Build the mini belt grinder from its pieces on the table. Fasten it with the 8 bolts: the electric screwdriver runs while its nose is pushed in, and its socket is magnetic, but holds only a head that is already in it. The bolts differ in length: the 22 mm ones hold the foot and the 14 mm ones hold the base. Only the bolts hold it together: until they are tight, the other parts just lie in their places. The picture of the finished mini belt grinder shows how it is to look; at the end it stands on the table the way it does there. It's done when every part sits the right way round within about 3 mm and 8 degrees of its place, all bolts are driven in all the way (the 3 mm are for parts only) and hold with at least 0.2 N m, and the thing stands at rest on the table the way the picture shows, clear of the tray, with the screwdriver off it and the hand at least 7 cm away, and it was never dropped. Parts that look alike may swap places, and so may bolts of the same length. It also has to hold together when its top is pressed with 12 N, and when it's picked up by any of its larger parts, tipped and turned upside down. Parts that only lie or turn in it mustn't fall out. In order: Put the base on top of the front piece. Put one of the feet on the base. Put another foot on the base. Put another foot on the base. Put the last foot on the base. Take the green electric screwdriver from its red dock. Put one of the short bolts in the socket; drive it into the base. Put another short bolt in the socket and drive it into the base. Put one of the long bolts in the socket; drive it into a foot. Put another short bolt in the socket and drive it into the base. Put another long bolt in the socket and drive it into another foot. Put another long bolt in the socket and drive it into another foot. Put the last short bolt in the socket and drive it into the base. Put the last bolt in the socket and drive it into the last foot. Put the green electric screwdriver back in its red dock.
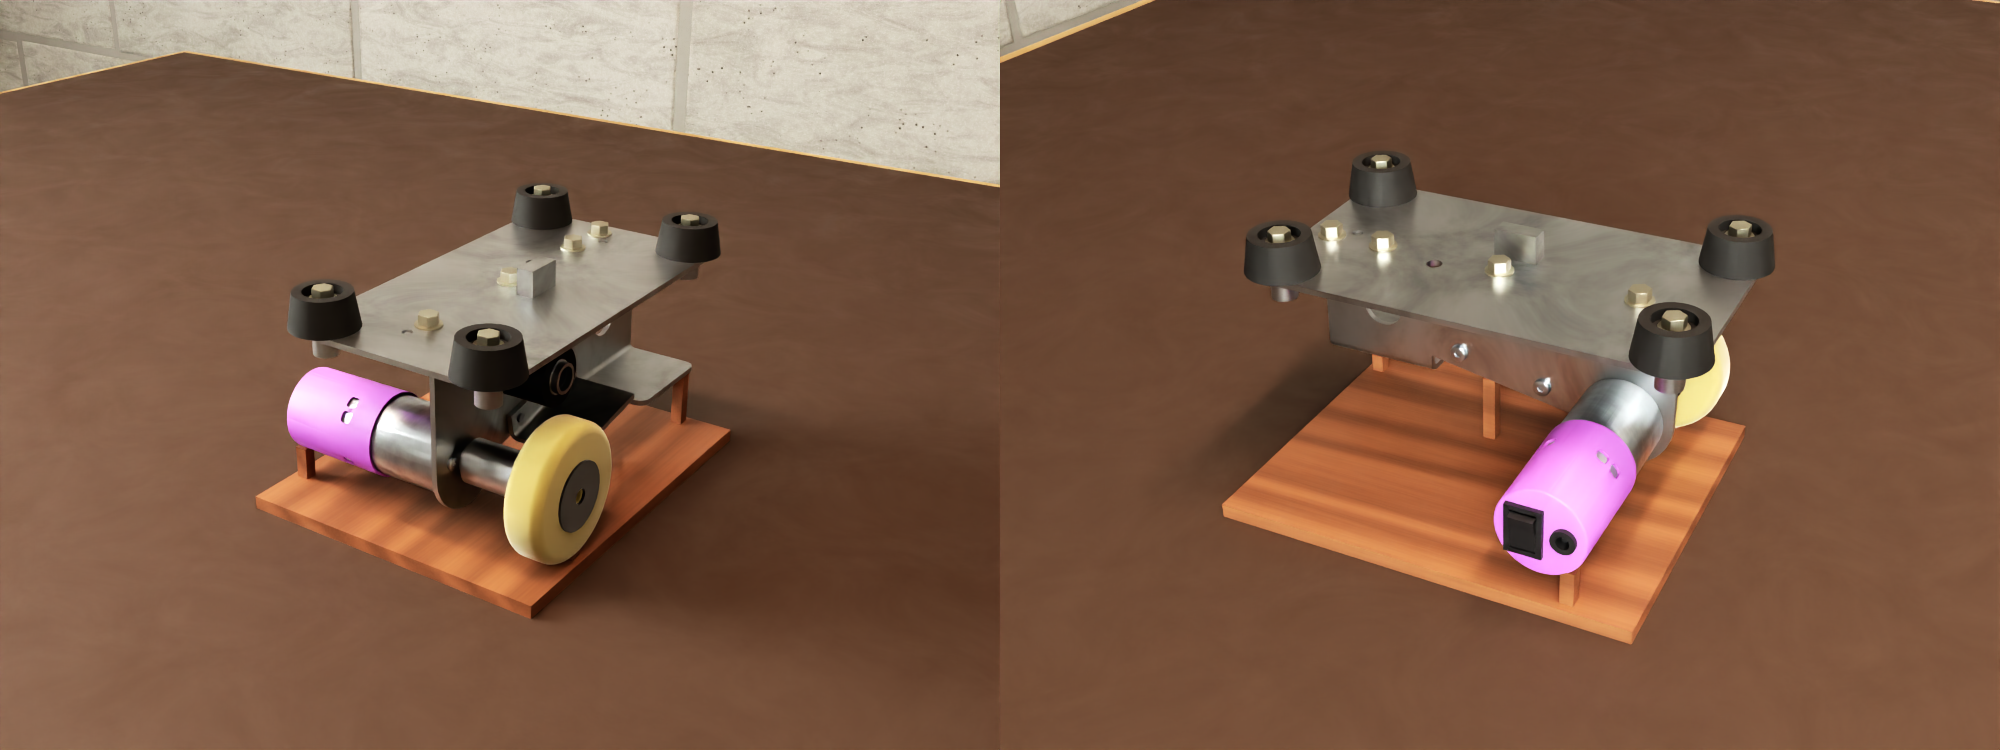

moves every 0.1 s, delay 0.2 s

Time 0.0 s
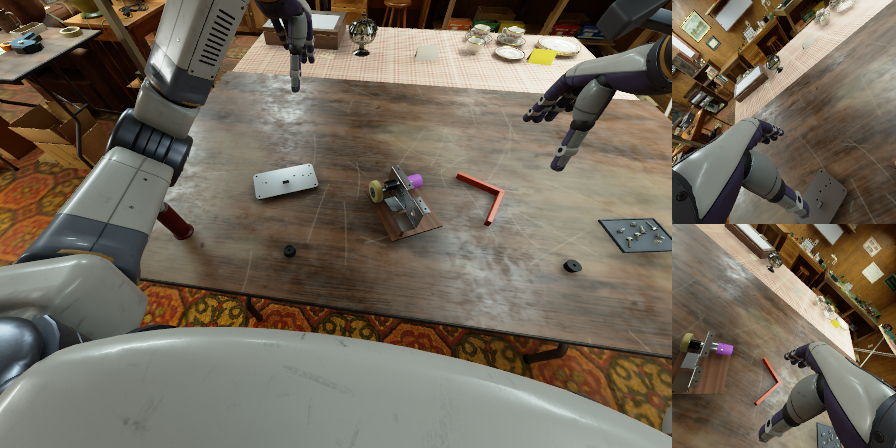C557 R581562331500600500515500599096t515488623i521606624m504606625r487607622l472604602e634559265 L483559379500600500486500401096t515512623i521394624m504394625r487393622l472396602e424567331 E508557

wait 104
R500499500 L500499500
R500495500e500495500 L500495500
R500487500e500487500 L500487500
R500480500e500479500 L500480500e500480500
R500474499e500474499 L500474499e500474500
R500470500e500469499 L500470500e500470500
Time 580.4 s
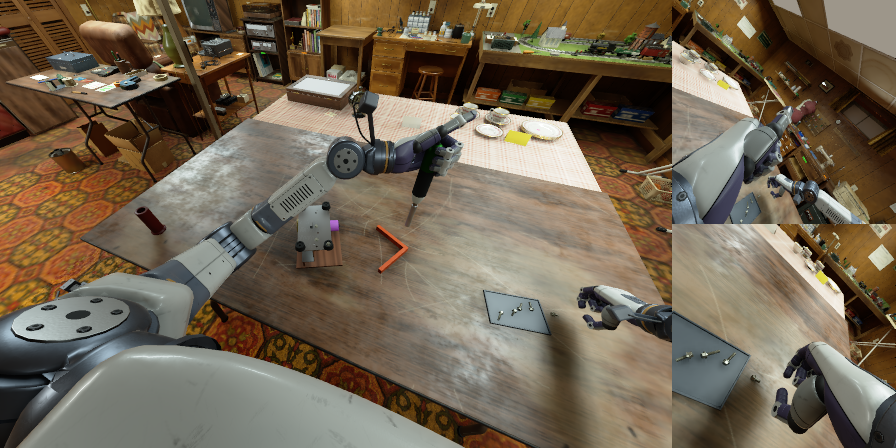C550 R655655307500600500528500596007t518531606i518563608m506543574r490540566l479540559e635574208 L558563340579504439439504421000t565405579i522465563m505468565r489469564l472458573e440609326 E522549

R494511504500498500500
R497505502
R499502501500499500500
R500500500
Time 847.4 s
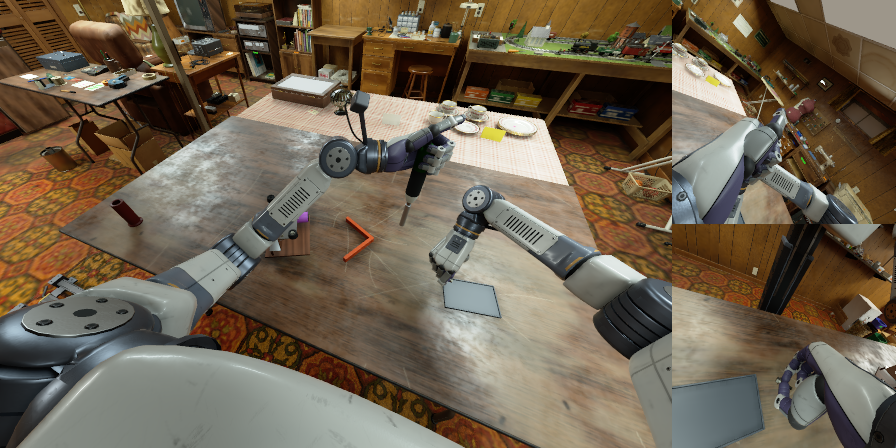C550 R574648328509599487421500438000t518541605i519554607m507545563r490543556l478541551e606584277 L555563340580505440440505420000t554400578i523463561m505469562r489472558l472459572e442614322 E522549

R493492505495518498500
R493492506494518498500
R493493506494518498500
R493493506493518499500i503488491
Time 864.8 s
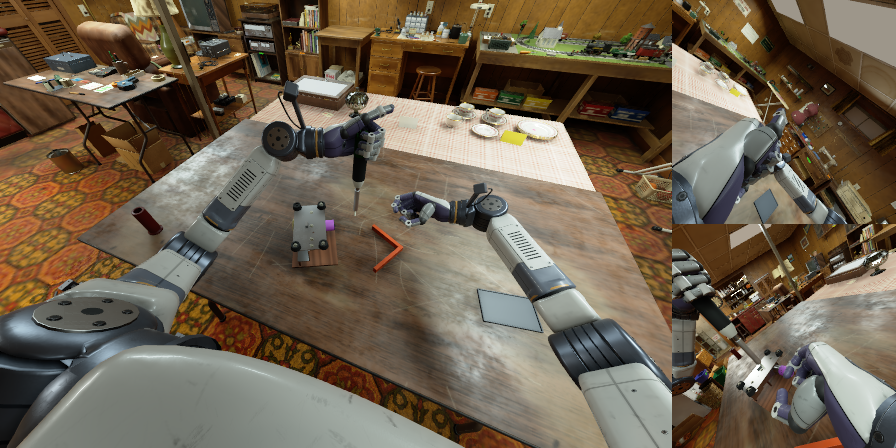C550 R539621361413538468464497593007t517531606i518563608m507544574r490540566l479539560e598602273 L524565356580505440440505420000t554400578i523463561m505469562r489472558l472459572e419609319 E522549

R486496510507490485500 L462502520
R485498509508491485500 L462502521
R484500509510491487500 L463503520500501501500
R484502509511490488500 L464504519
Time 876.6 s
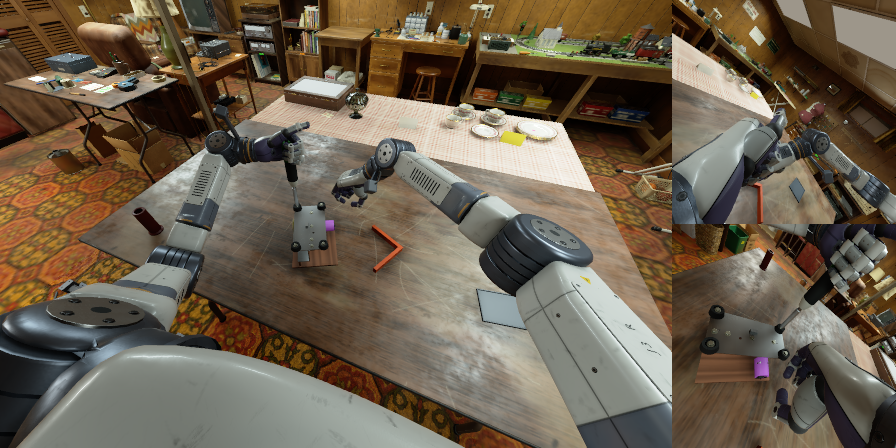C550 R508628380500600501411500546007t517531606i518563608m507544574r490540566l479539560e568575300 L481585381579506440439504421000t554400578i523463560m505469562r488472558l472459573e415612315 E522549

hold
L500505501
hold
L500504501
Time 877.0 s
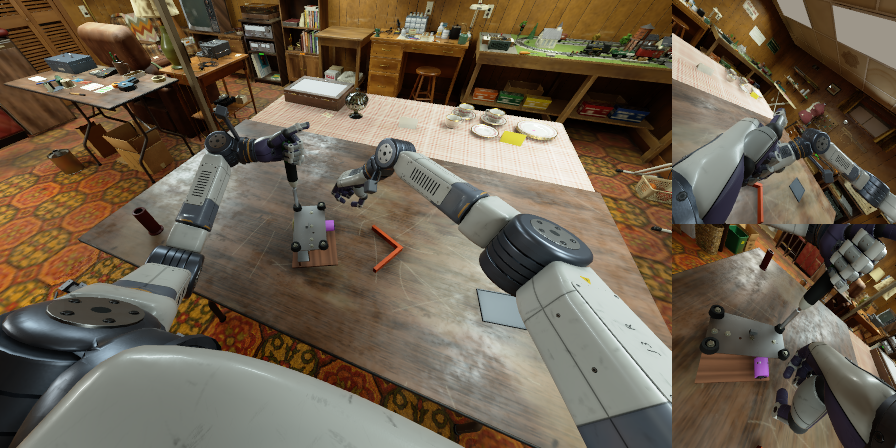C550 R508628380500600501411500546007t517531606i518563608m507544574r490540566l479539560e568575300 L481585381579506440439504421000t554400578i523463560m505469562r488472558l472459573e415612315 E522549

hold
L499505501
hold
L500504501
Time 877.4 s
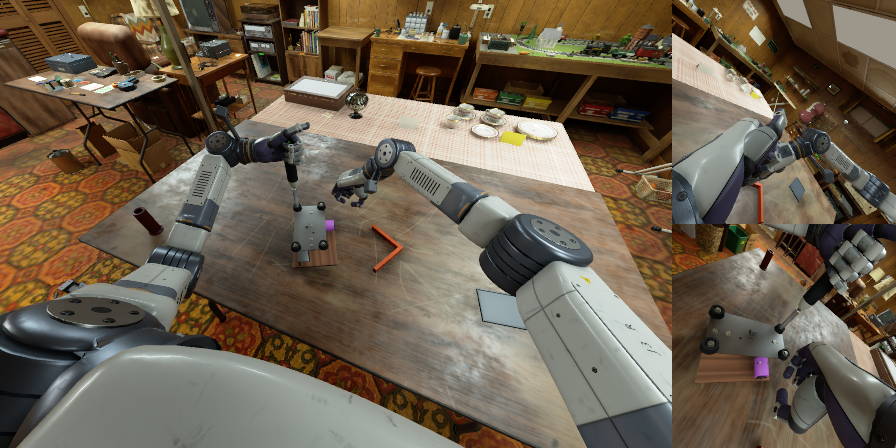C550 R508628380500600501411500546007t517531606i518563608m507544574r490540566l479539560e568575300 L481586381579506440439504421000t554400578i523463560m505469562r488472558l472459573e415612315 E522549

hold
L500505501
hold
hold
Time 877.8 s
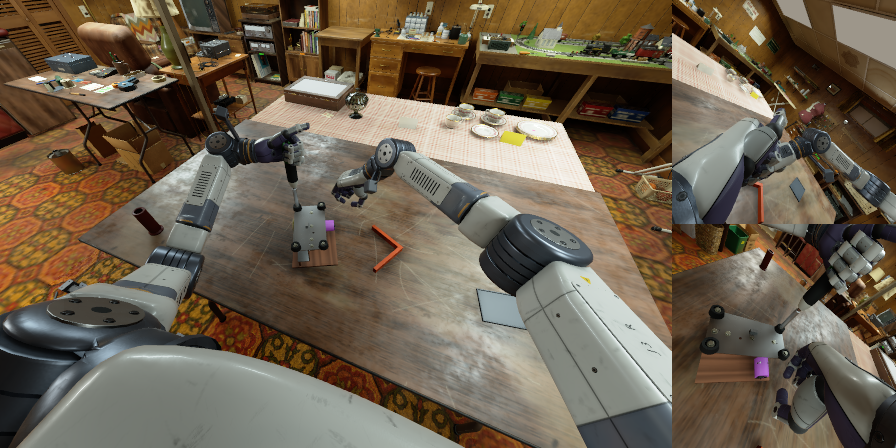C550 R508628380500600501411500546007t517531606i518563608m507544574r490540566l479539560e568575300 L481586381579506440439505421000t554400578i523463560m505469562r488472558l472459573e415612314 E522549

hold
hold
hold
L500505501
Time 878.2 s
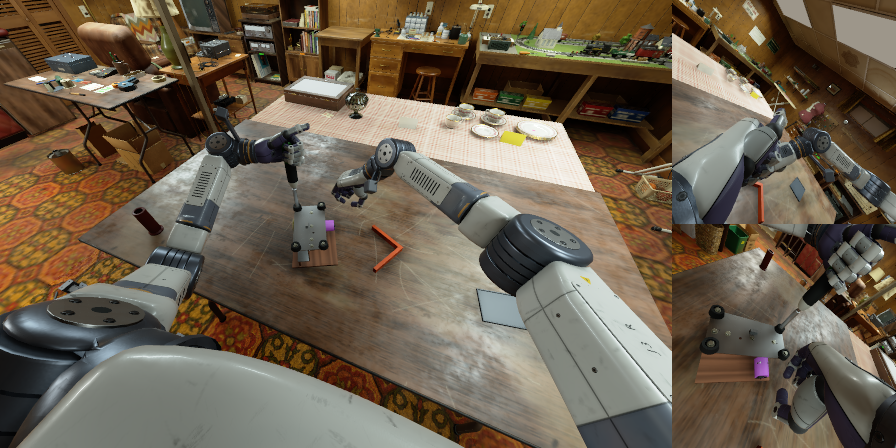C550 R508628380500600501411500546007t517531606i518563608m507544574r490540566l479539560e568575300 L481586381579507440439505421000t554400578i523463560m505469562r488472558l472459573e415612314 E522549

hold
hold
hold
hold
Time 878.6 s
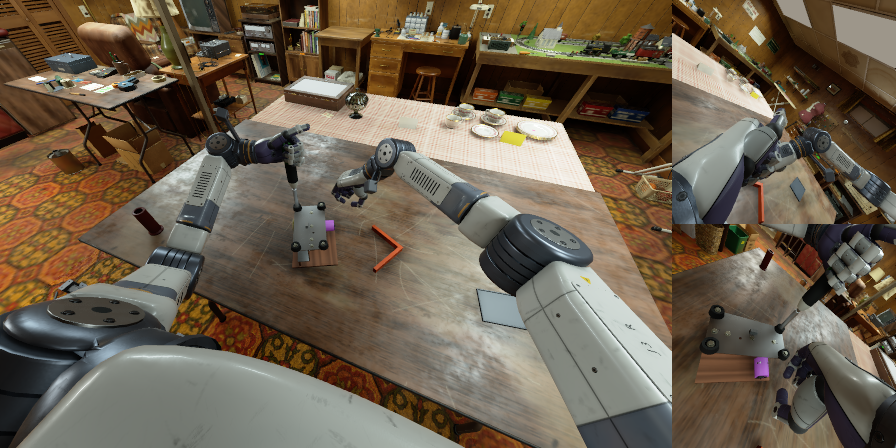C550 R508628380500600501411500546007t517531606i518563608m507544574r490540566l479539560e568575300 L481586381579507440439505421000t554400578i523463560m505469562r488472558l472459573e415613314 E522549

hold
L500505501
hold
hold
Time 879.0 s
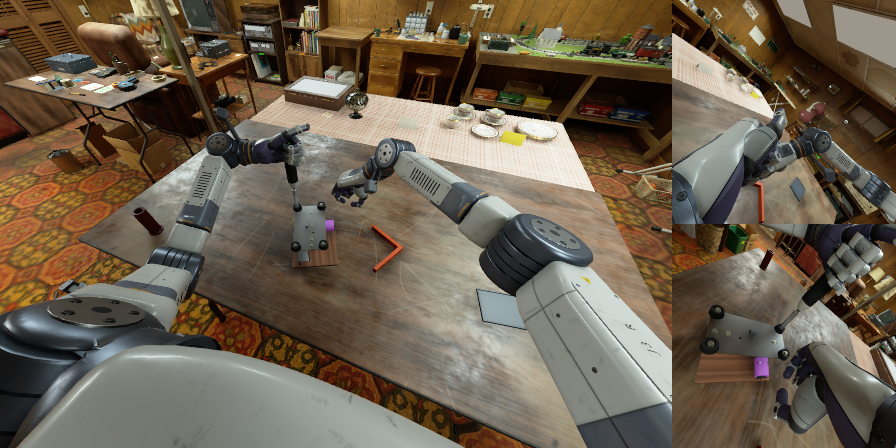C550 R508628380500600501411500546007t517531606i518563608m507544574r490540566l479539560e568575300 L481586381579507440439505421000t554400578i523463560m505469562r488472558l472459573e415613314 E522549

hold
hold
hold
L500505501
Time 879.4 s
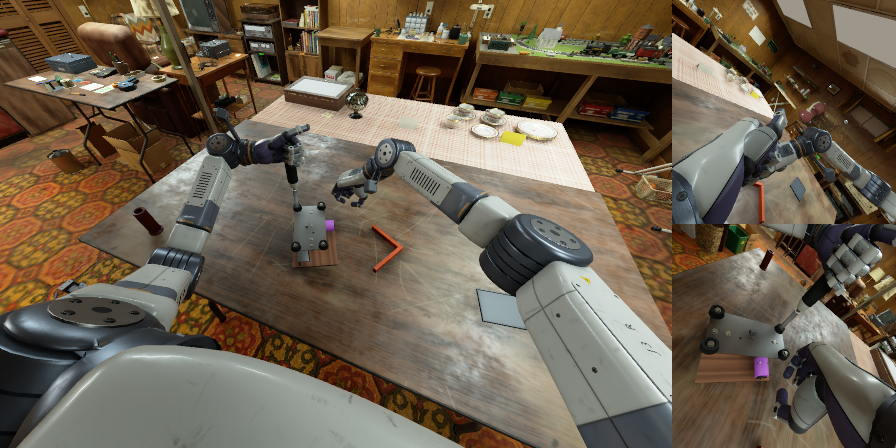C550 R508628380500600501411500546007t517531606i518563608m507544574r490540566l479539560e568575300 L481587381579507440439505421000t554400578i523463561m505469562r488472558l472459573e415613314 E522549

hold
R501501501
R507500497500502500500
R515500493500504500500
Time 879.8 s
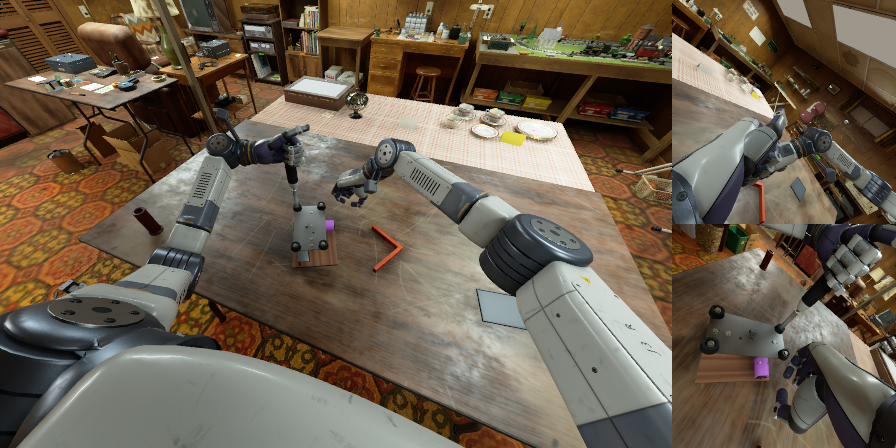C550 R508628380500600501411500546007t517531606i518563608m507544574r490540566l479539560e568575300 L481587381579507440439505421000t554400578i523463560m505469562r488472558l472459573e415613314 E522549

R525501488500506500500
R533501484500507500500
R538500482499509501500
R541500480499509501500e547497478
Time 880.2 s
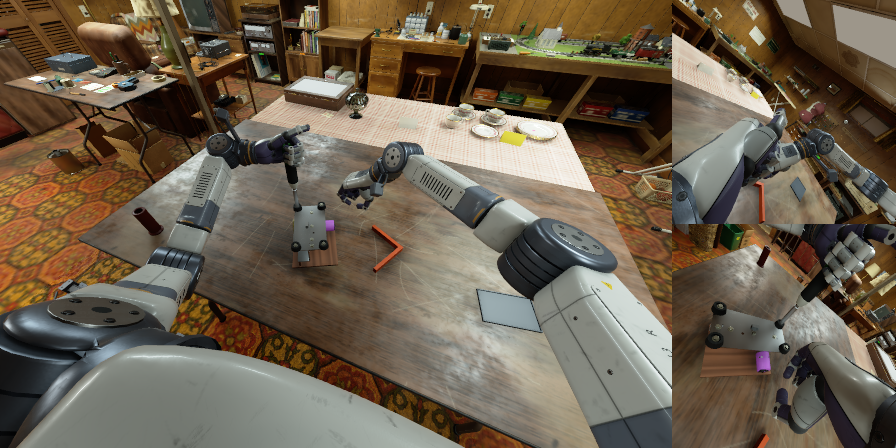C550 R514628377501600501413500550007t517531606i518563608m507544574r490540566l479539560e577576297 L481587381579507440439505421000t554400578i523463560m505469562r488472558l472459573e415613314 E522549

R542500480499510500500
R543500480499510500500
R542500480500510500500
R543500479500510500500
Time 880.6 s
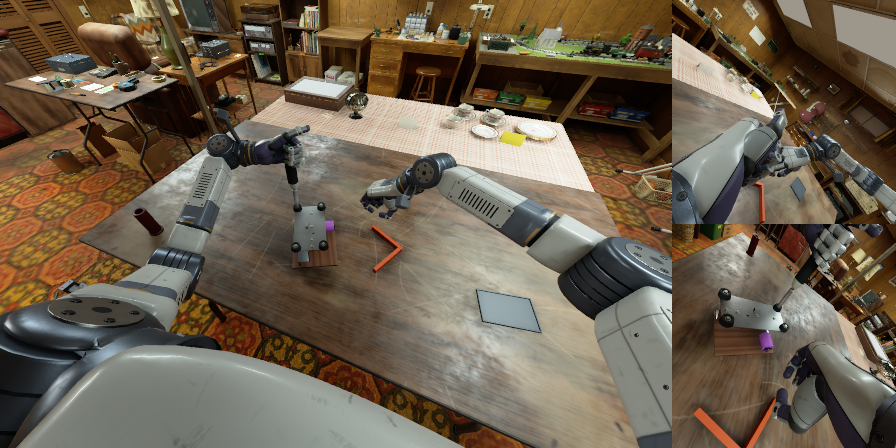C550 R531629369500600501421500561007t517531606i518563608m507544574r490540566l479539560e597576288 L481588381579507440439505421000t554400578i523463560m505469562r488472558l472459573e415613314 E522549

R543500479499510500500e535495470
R543499481499510500500
R543499482499510500500
R542499481499510500500
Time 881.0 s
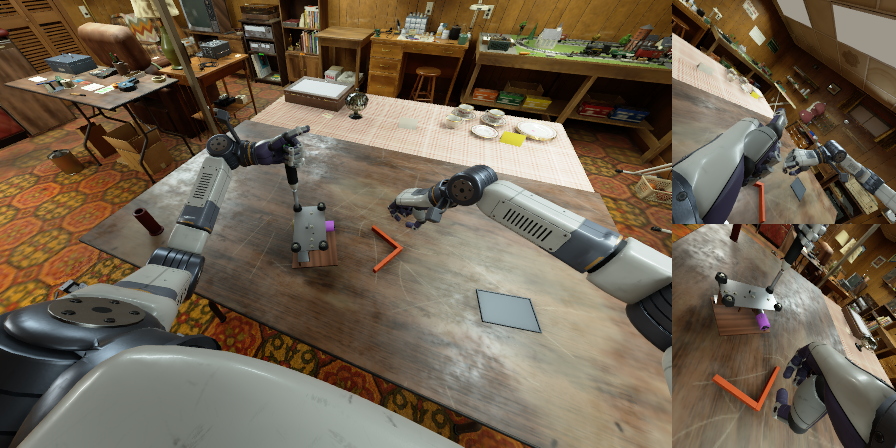C550 R548628360500600501430500572007t517531606i518563608m507544574r490540566l479539560e612575276 L481587381579507440439505421000t554400578i523463560m505469562r488472558l472459573e415613314 E522549

R542500480499510500500
R543500480500510500500e523494466
R544501480500510500500
R543501480500509500500
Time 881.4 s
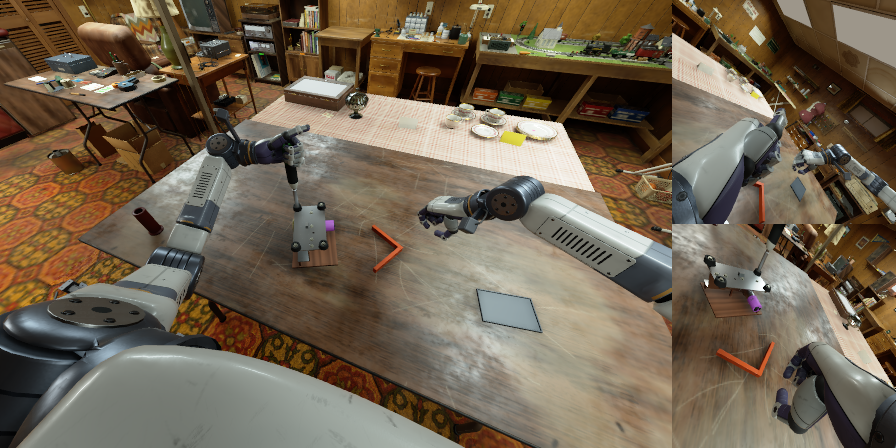C550 R566627352500600500442500581007t517531606i518563608m507544574r490540566l479539560e623573263 L481587381579507440439505421000t554400578i523463560m505469562r488472558l472459573e415613314 E522549

R543501480499510500500
R544502480499510500500
R545502480499510500500e512493466
R545502480500510500500
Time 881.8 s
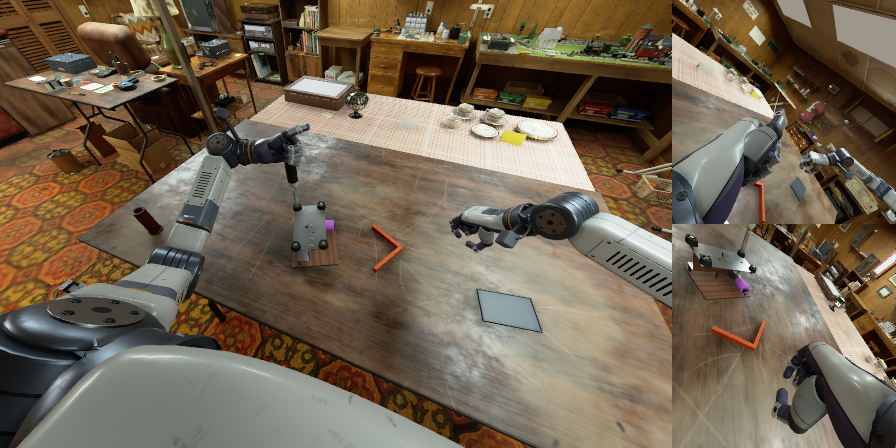C550 R584627343500600501454499589007t517531606i518563608m507544574r490540566l479539560e631571248 L481587381579507440439505421000t554400578i523463560m505469562r488472558l472459573e415613314 E522549

R544502480500510500500
R543504480499510500500
R543502480500510500500
R542501479500510500500
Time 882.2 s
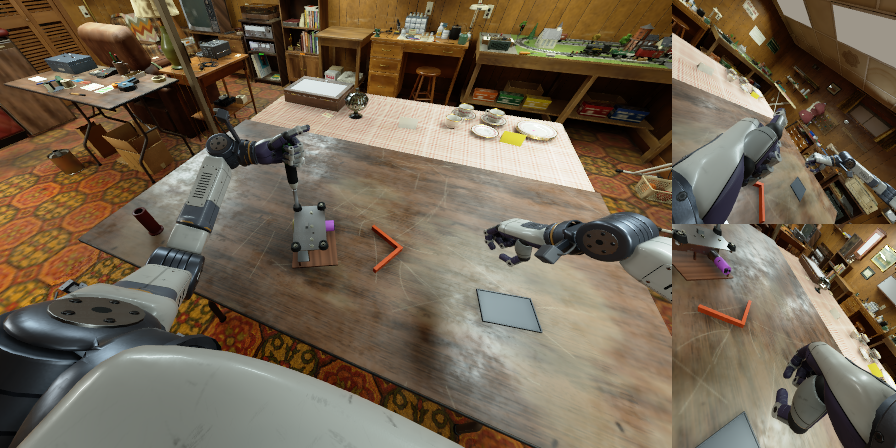C550 R602628334500600501467499594007t517531606i518563608m507544574r490540566l479539560e635569234 L481587381579507440439505421000t554400578i523463560m505469562r488472558l472459573e415613314 E522549

R543501478500510500500
R543501480499510500500
R542502481499510500500e501491478
R541503482500509499500 Le504504498
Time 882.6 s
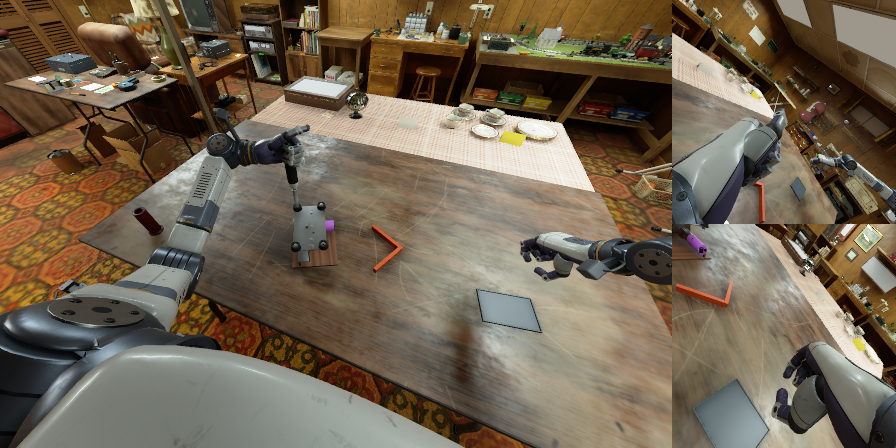C550 R620629325500600501481499598007t517531606i518563608m507544574r490540566l479539560e637567221 L481587381579507440439505421000t554400578i523463560m505469562r488472558l472459573e415613314 E522549

R538502483500508499500
R533502485500508500500 L500505501
R528500488500507500500
R524501489500506500500
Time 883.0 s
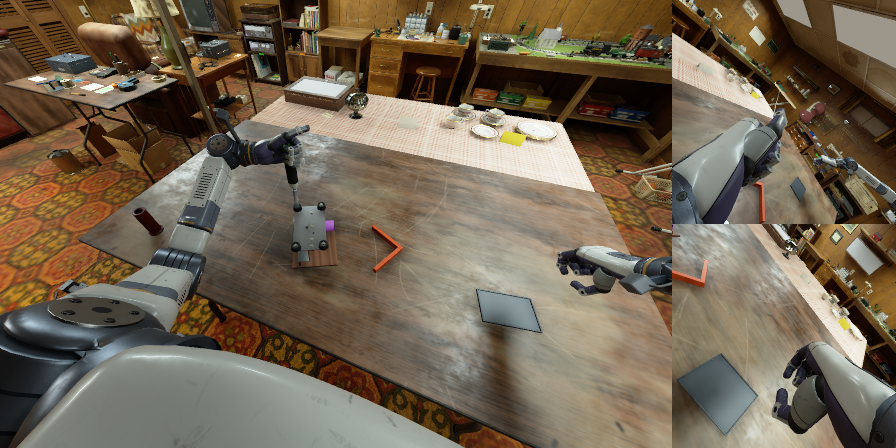C550 R637629317500600500494500600007t517531606i518563608m507544574r490540566l479539560e637565213 L481587381579507440439505421000t554400578i523463560m505469562r488472558l472459573e416613314 E522549

R518501492500504500500
R513501494499503500500
R508501497
hold
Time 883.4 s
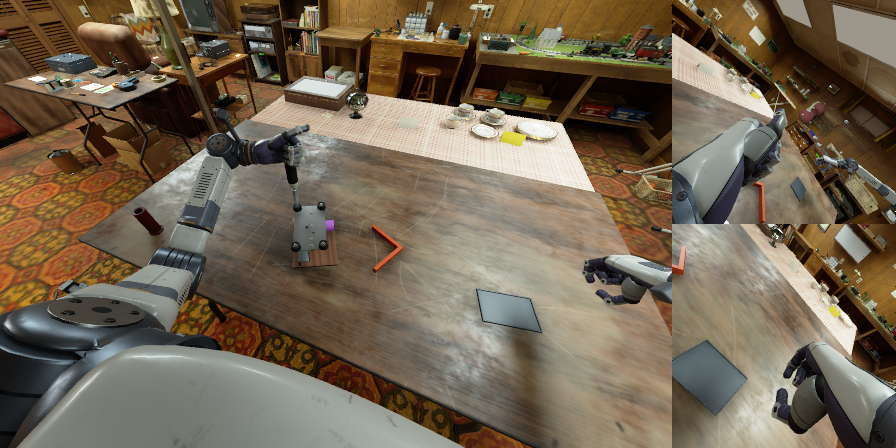C550 R647629312500600501502499600007t517531606i518563608m507544574r490540566l479539560e637564209 L481587381579507440439505421000t554400578i523463560m505469562r488472558l472459573e416613314 E522549

hold
hold
hold
hold
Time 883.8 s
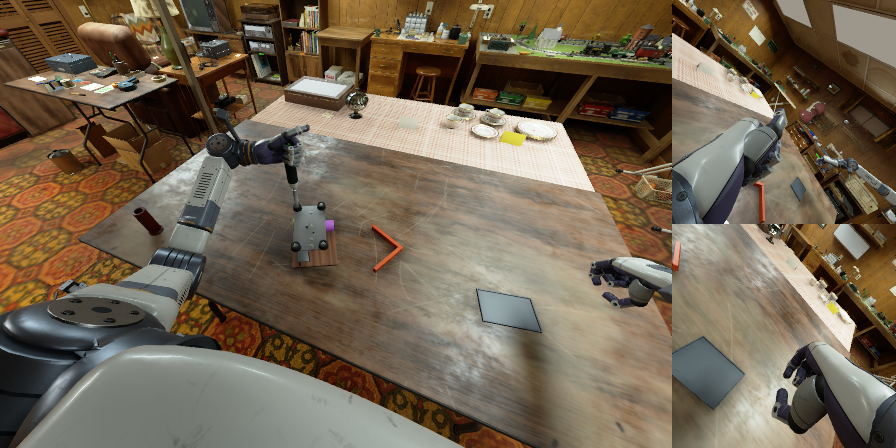C550 R649630311500600500504500600007t517531606i518563608m507544574r490540566l479539560e637564208 L481587381579507440439505421000t554400578i523463560m505469562r488472558l472459573e416613314 E522549

hold
hold
hold
hold
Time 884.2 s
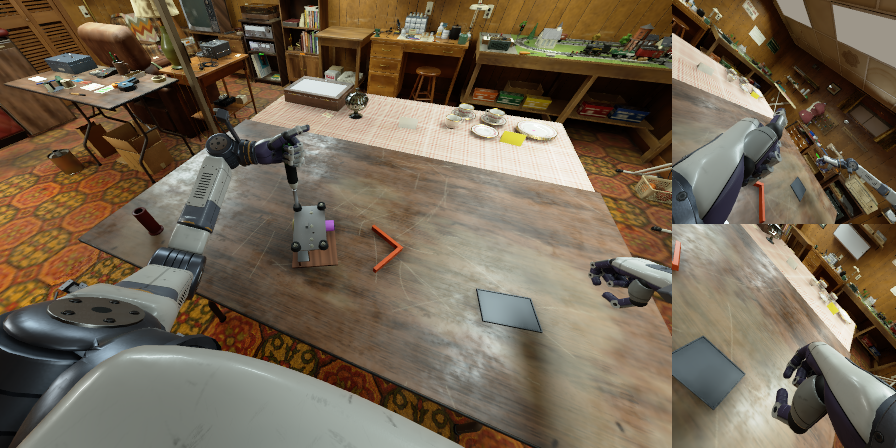C550 R649630311500600500504500600007t517531606i518563608m507544574r490540566l479539560e637564208 L481587381579507440439505421000t554400578i523463560m505469562r488472558l472459573e416613314 E522549

hold
hold
hold
hold
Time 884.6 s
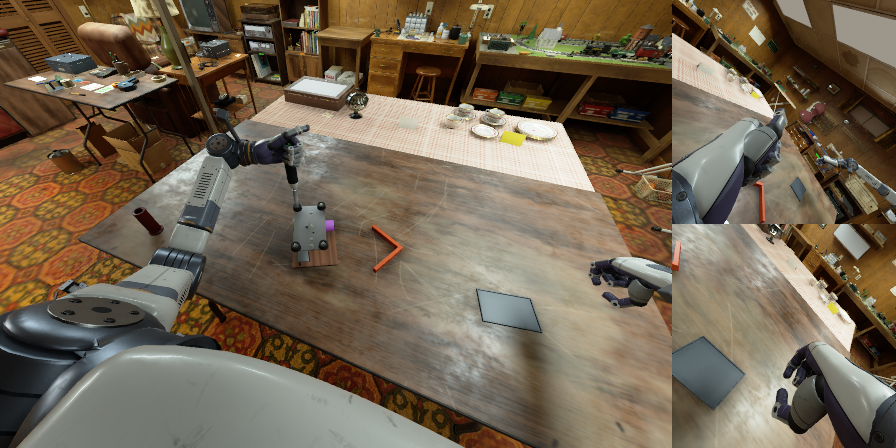C550 R649630311500600500504500600007t517531606i518563608m507544574r490540566l479539560e637564208 L481587381579507440439505421000t554400578i523463560m505469562r488472558l472459573e416613314 E522549

hold
hold
hold
hold
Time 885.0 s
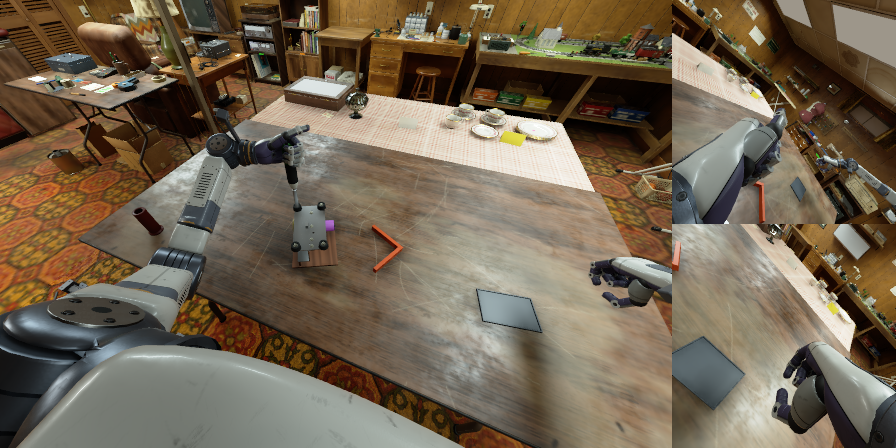C550 R649630311500600500504500600007t517531606i518563608m507544574r490540566l479539560e637564208 L481587381579507440439505421000t554400578i523463560m505469562r488472558l472459573e416613314 E522549

hold
hold
hold
hold
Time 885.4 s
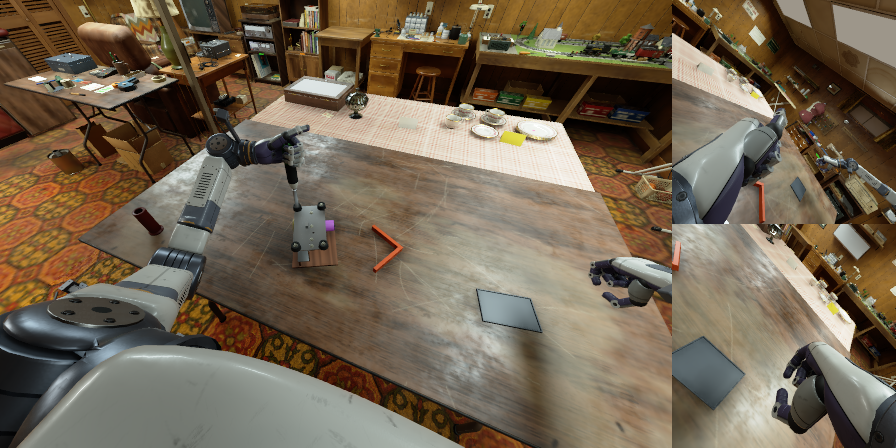C550 R649630311500600500504500600007t517531606i518563608m507544574r490540566l479539560e637564208 L481587381579507440439505421000t554400578i523463560m505469562r488472558l472459573e416613314 E522549

hold
hold
hold
hold
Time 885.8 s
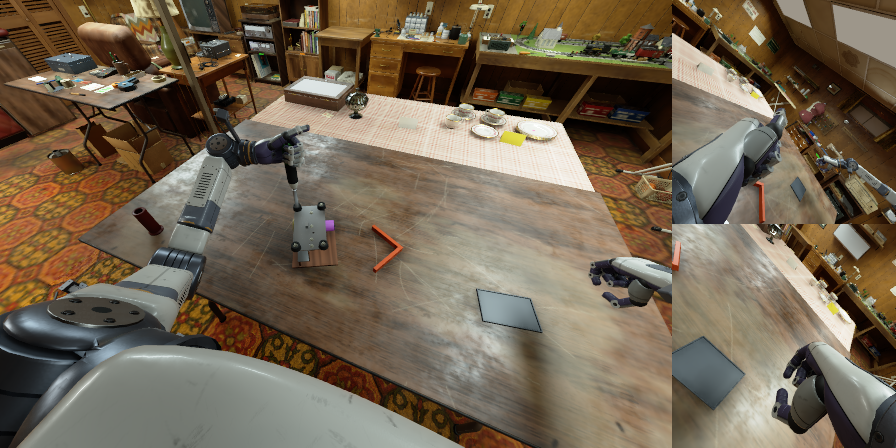C550 R649630311500600500504500600007t517531606i518563608m507544574r490540566l479539560e637564208 L481587381579507440439505421000t554400578i523463560m505469562r488472558l472459573e416613314 E522549

hold
hold
hold
hold
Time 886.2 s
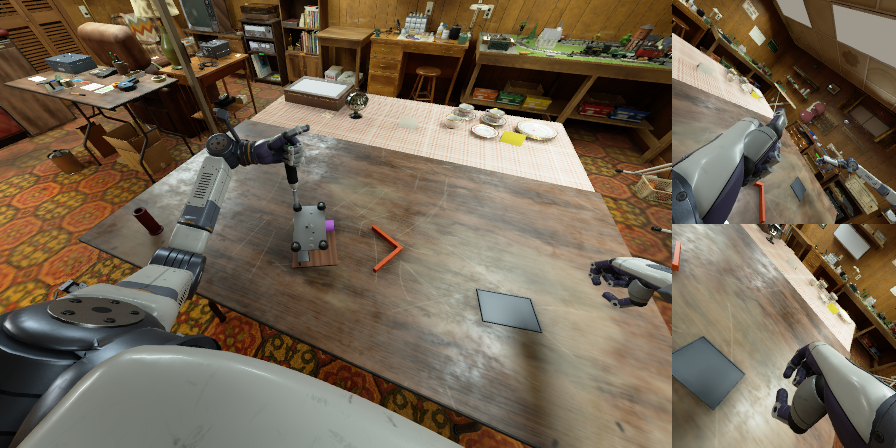C550 R649630311500600500504500600007t517531606i518563608m507544574r490540566l479539560e637564208 L481587381579507440439505421000t554400578i523463560m505469562r488472558l472459573e416613314 E522549

hold
hold
hold
hold
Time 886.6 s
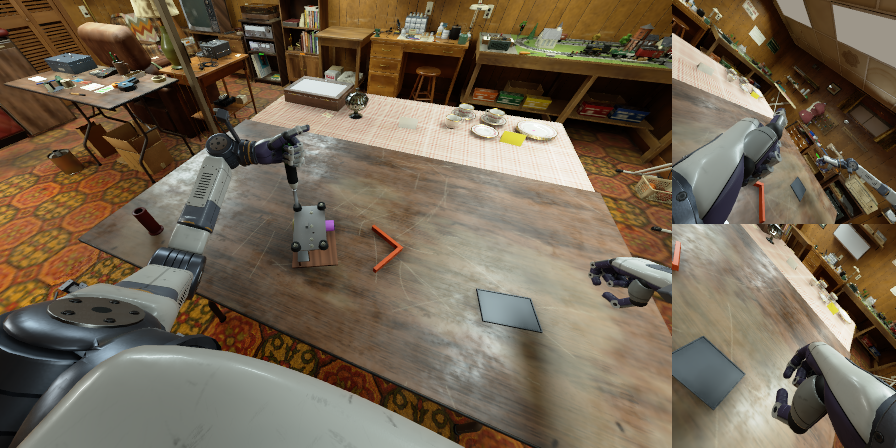C550 R649630311500600500504500600007t517531606i518563608m507544574r490540566l479539560e637564208 L481587381579507440439505421000t554400578i523463560m505469562r488472558l472459573e416613314 E522549

hold
hold
hold
hold
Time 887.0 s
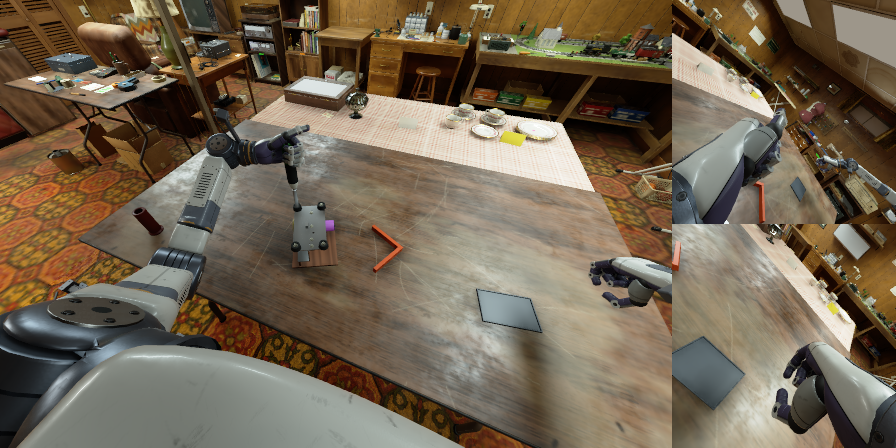C550 R649630311500600500504500600007t517531606i518563608m507544574r490540566l479539560e637564208 L481587381579507440439505421000t554400578i523463560m505469562r488472558l472459573e416613314 E522549

hold
L500503501
L500495501
L501485500
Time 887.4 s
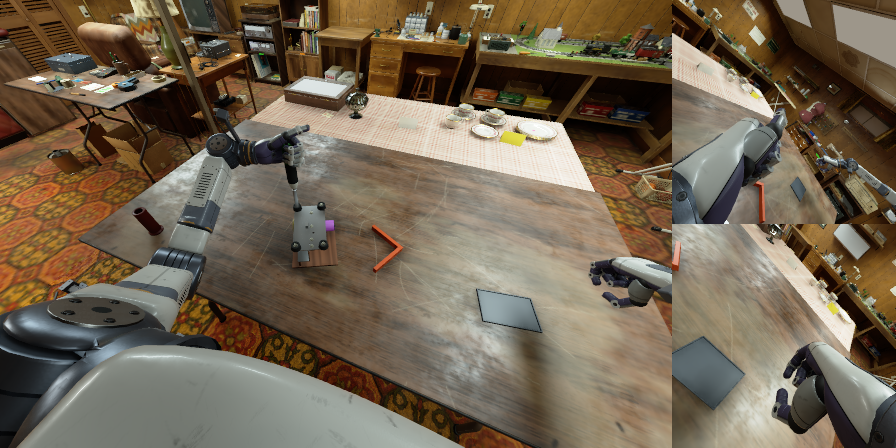C550 R649630311500600500504500600007t517531606i518563608m507544574r490540566l479539560e637564208 L481587381579507440439505421000t554400578i523463560m505469562r488472558l472459573e416613314 E522549

L505477496499502499500
L511470488500504499500
L521479477500507500500
L528489470500509500500
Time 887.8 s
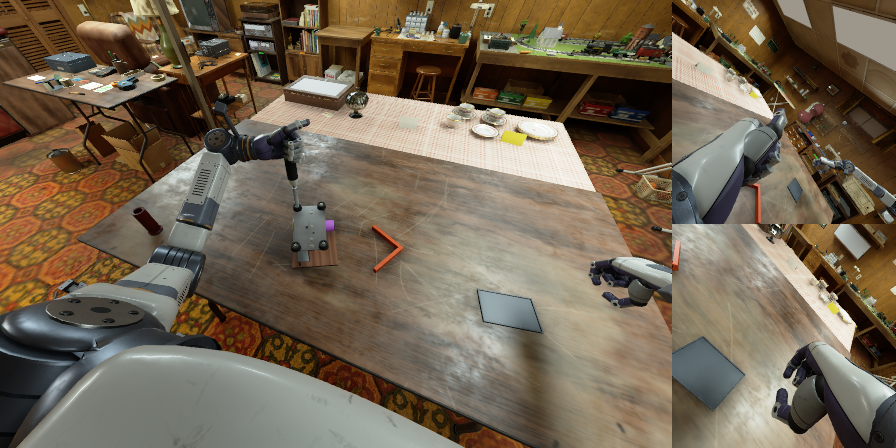C550 R649630311500600500504500600007t517531606i518563608m507544574r490540566l479539560e637564207 L482582380579505439439504421000t554400578i523463560m505470562r488472558l472459573e416612314 E522549

L531497467500511500500
L530498466501511500500
L529498466501511500500
L529498467501511501500
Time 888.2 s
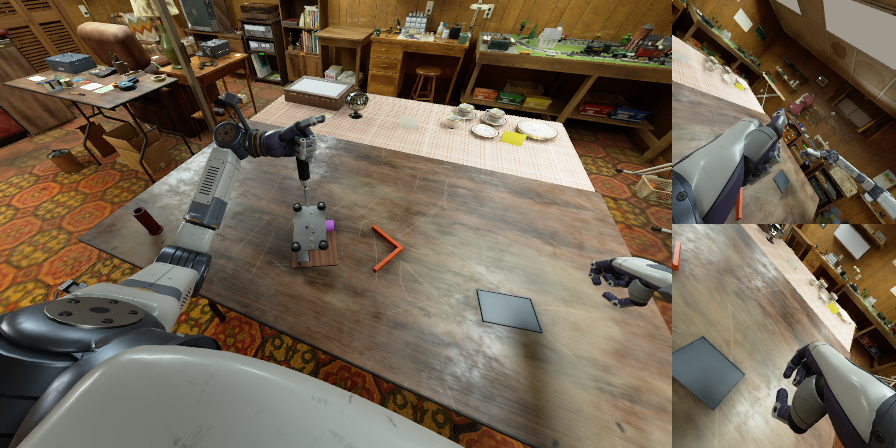C550 R649630311500600500504500600007t517531606i518563608m507544574r490540566l479539560e637564208 L491576369571505430430504429000t554400578i523463560m505469562r488472558l472459573e418614315 E522549

L529499469501511501500
L530500469501511500500
L531500469501511500500
L532499468501511500500
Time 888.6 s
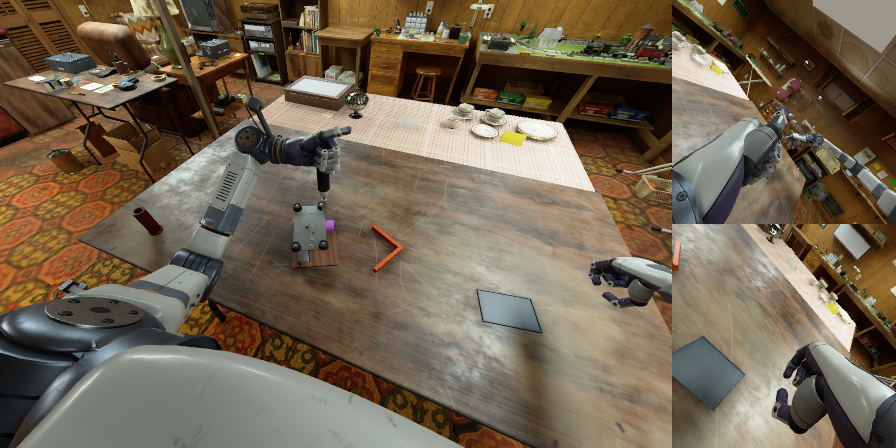C550 R649630311500600500504500600007t517531606i518563608m507544574r490540566l479539560e637564208 L503576355559505420419504441000t554400578i523463560m505469562r488472558l472459573e424616315 E522549

L532499467501511501500
L531500467501511501500
L531500468501511500500
L533499468501511500500
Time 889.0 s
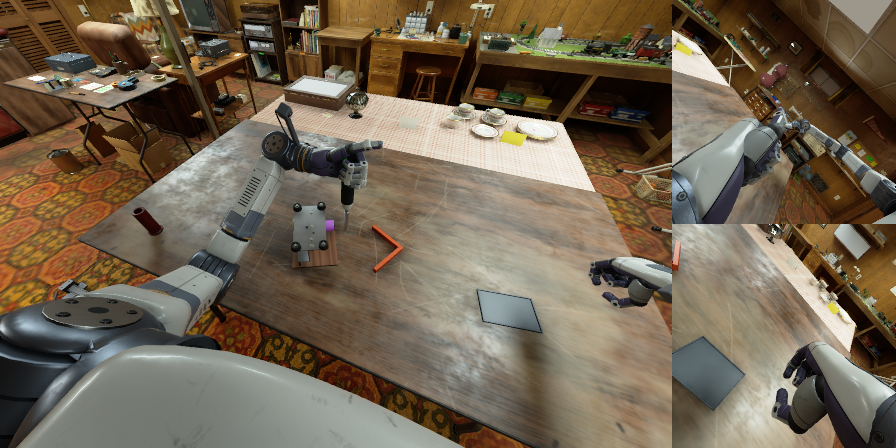C550 R649630311500600500504500600007t517531606i518563608m507544574r490540566l479539560e637564208 L515576341546505411411505455000t554400578i523463560m505469562r488472558l472459573e432619315 E522549

L533498467501511500500
L532498466501511501500
L530498466501511501500
L529498468501510500500
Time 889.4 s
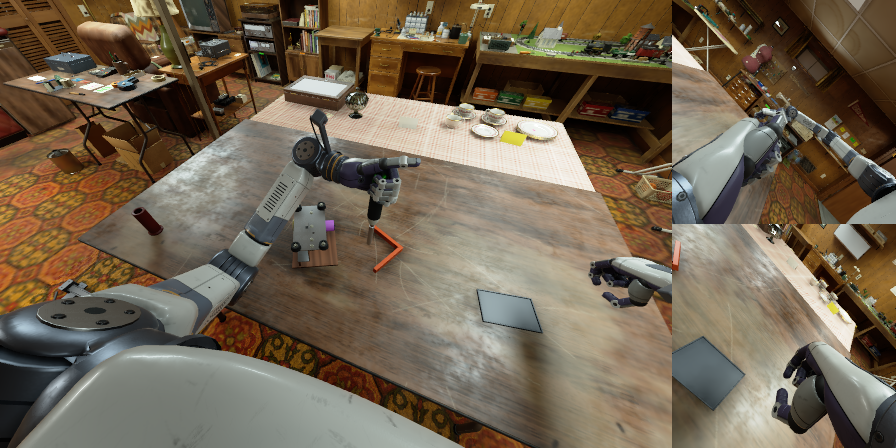C550 R649630311500600500504500600007t517531606i518563608m507544574r490540566l479539560e637564208 L528576327531506405405505469000t554400578i523463560m505469562r488472558l472459573e442620315 E522549

L528498470501509500500
L526498473501508500500e518494505
L522498477501508500500e510490510
L518499481500506500500e506489511
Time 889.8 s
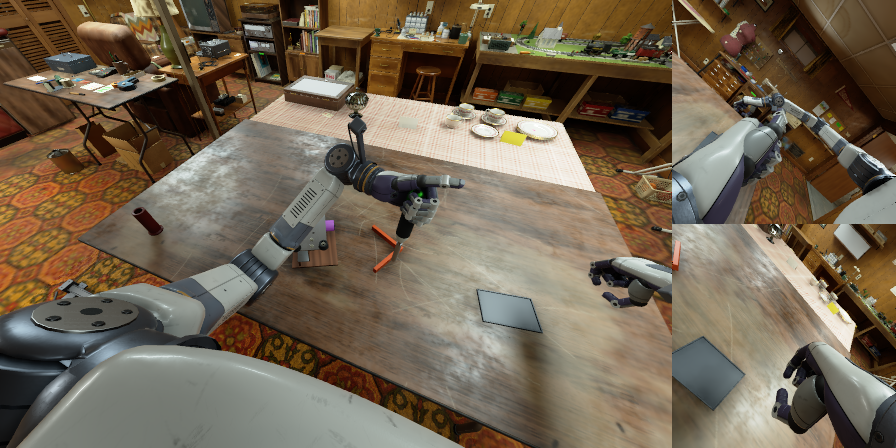C550 R649630311500600500504500600007t517531606i518563608m507544574r490540566l479539560e637564208 L539575314516506402401505484000t554400578i523463560m505469562r488472558l472459573e453620316 E522549

L513499485500504500500e504491509
L509500490501503500500
L504500495
hold
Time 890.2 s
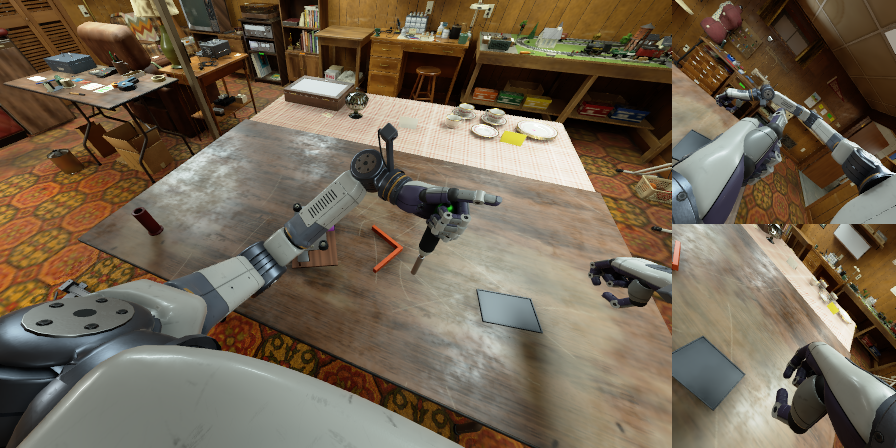C550 R649630311500600500504500600007t517531606i518563608m507544574r490540566l479539560e637564208 L547575305507505400400505494000t554400578i523463560m505469562r488472558l472459573e456617319 E522549

hold
hold
L500499500
hold
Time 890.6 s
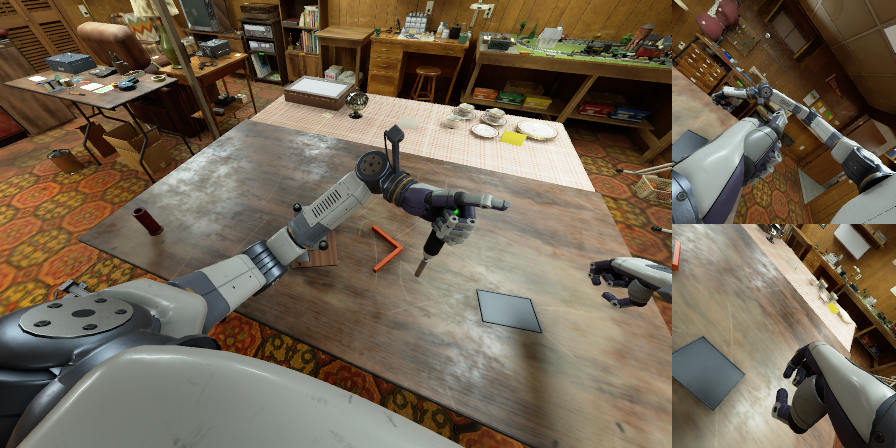C550 R649630311500600500504500600007t517531606i518563608m507544574r490540566l479539560e637564208 L548575304505506400400505495000t554400578i523463560m505469562r488472558l472459573e457616319 E522549

hold
B500501501
B500505503
B500511508
B500519514
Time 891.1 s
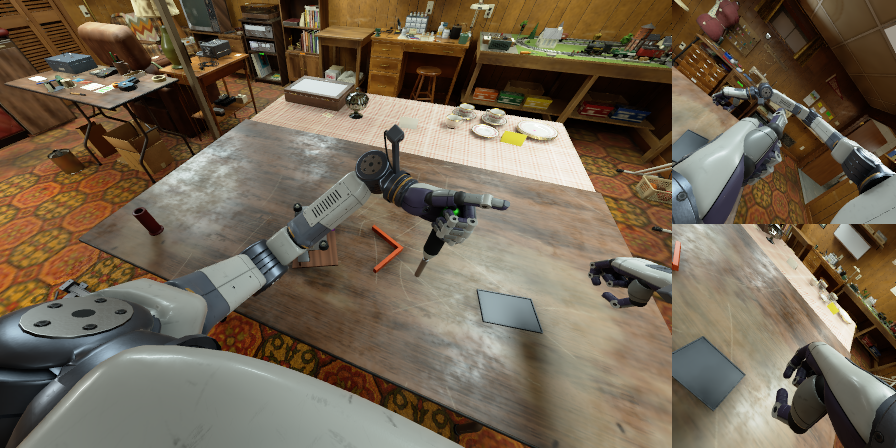C550 R649630311500600500504500600007t517531606i518563608m507544574r490540566l479539560e637564208 L548575304505506400400505495000t554400578i523463560m505469562r488472558l472459573e457616320 E522549

B500526519
R497499501500500499500 B501533524
L498499500501500500500 B502539528
L499500500 B502545533
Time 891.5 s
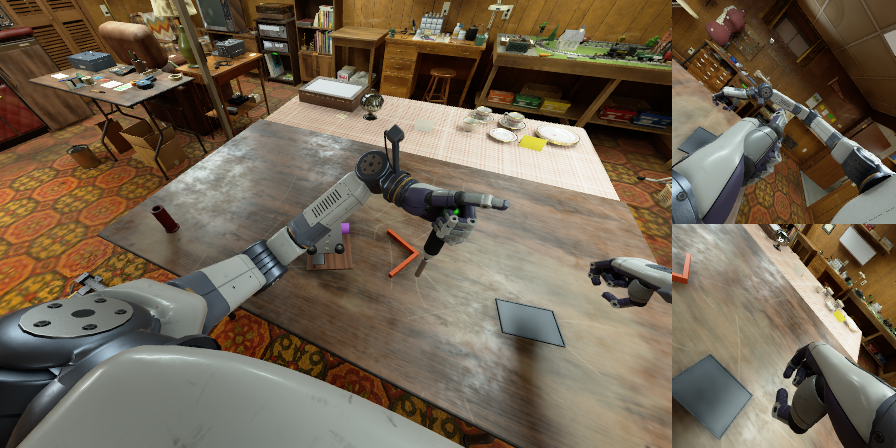C550 R649630311500600500504500600007t517531606i518563608m507544574r490540566l479539560e638564206 L548575304505506400400505495000t554400578i523463560m505469562r488472558l472459573e459616319 E522549

B504550536
B506555540
B508560542
B511563545
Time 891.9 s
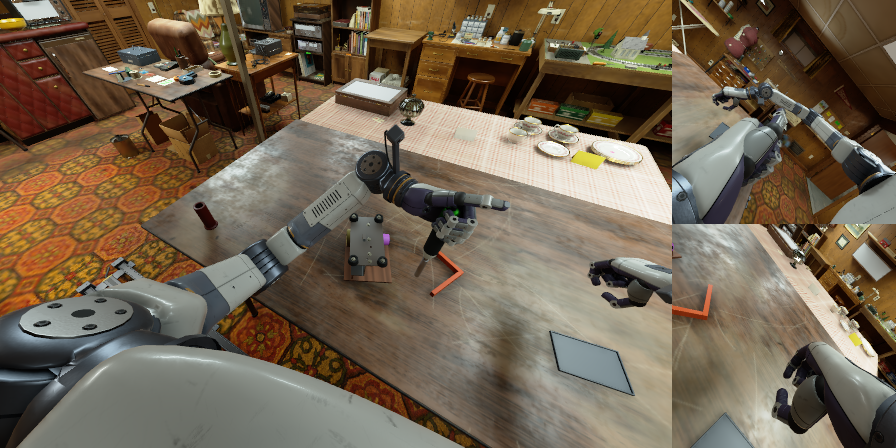C550 R649630311500600500504500600007t517531606i518563608m507544574r490540566l479539560e639564204 L548575304505506400400505495000t554400578i523463560m505469562r488472558l472459573e461616319 E522549

L499499501 B513565547
B516567548
B520569549
B522568550
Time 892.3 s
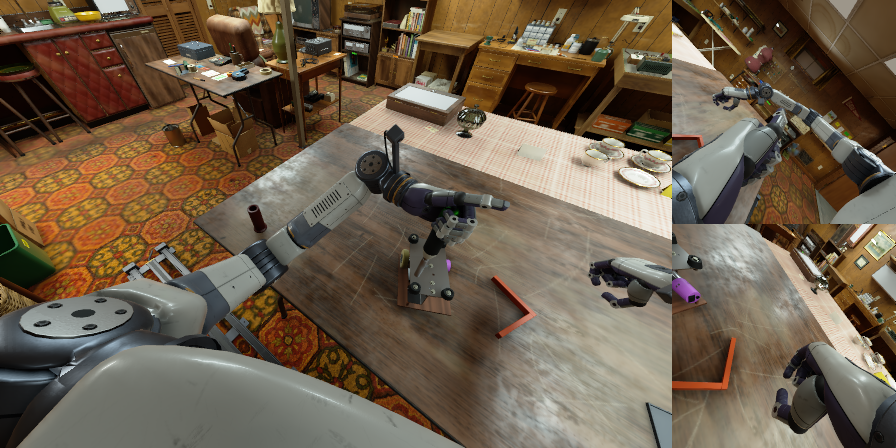C550 R649630311500600500504500600007t517531606i518563608m507544574r490540566l479539560e639564203 L548575304505506400400505495000t554400578i523463560m505469562r488472558l472459573e462616318 E522549

B523566549
B526564549
B528560546
B528556544
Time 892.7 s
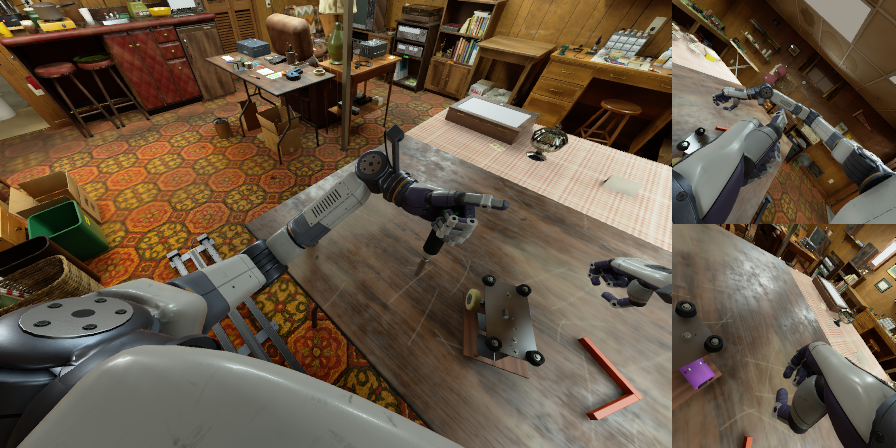C550 R649630311500600500504500600007t517531606i518563608m507544574r490540566l479539560e639564202 L548575304505506400400505495000t554400578i523463560m505469562r488472558l472459573e462616317 E522549

B528553542
B527547539
B527542536
B524536532
